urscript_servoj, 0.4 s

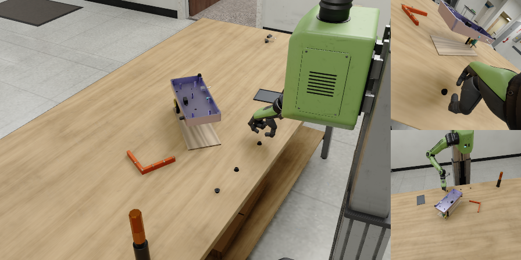R joints -46 45 120 -41 55, 260 -336 30, -1 0 -100, 97 -24 -1, 13, tips 17 27 107, 17 67 108, 7 43 74, -10 40 66. Torso joints 761. Base. Camera -17 878 937, 34 -74 -58, -92 -39 -4
servoj([-0.8037, 0.7799, 2.0959, -0.7235, 0.9622])
rq_move(220)
set_thumb([0.017, 0.027, 0.107])
set_index([0.017, 0.067, 0.108])
set_middle([0.007, 0.043, 0.074])
set_ring([-0.010, 0.040, 0.066])
set_torso([0.761])
set_base([0.000, 0.000, 0.0000])

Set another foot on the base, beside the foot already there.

servoj([-0.7892, 0.7430, 2.0818, -0.7196, 0.9243])
rq_move(221)
set_thumb([0.018, 0.027, 0.107])
set_middle([0.007, 0.044, 0.074])
set_ring([-0.010, 0.041, 0.066])
set_base([0.000, 0.000, 0.0005])
